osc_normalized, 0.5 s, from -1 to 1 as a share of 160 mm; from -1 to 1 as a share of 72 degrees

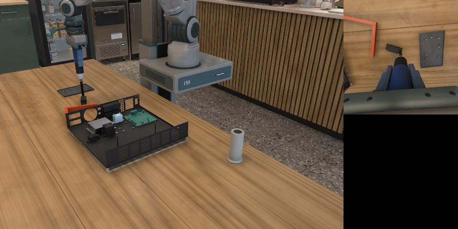R -120 -425 931, 0 0 -100, -100 0 0, 33. Base. Camera 1146 -868 1304, -72 54 -43, 59 81 0

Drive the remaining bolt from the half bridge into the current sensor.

[-0.010, -0.013, -0.006, 0.000, 0.000, 0.000, 0.59, 0.000, 0.000, 0.000]
